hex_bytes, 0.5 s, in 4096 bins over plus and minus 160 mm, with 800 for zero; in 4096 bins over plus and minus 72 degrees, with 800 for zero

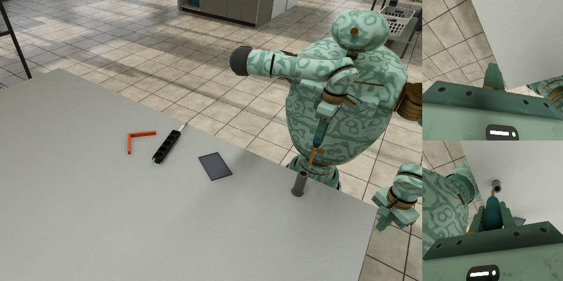R 382 568 757, 0 100 0, -61 0 -79, 32. L 548 754 521, 0 100 0, -36 0 93, 0. Base. Camera 866, 2 63 77, 100 -3 0

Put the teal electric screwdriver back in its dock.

7CE878831800800800CCD7BA8037F78008008009E67FF7FC800
